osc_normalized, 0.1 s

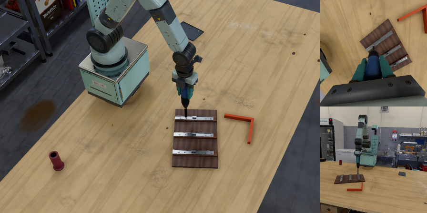R 367 -19 194, 0 0 -100, 100 1 0, 36. Camera 917 -1001 1465, -37 53 -77, 86 51 -6

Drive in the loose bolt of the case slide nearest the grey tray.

[0.002, 0.004, -0.020, 0.000, 0.000, 0.000, 0.45]
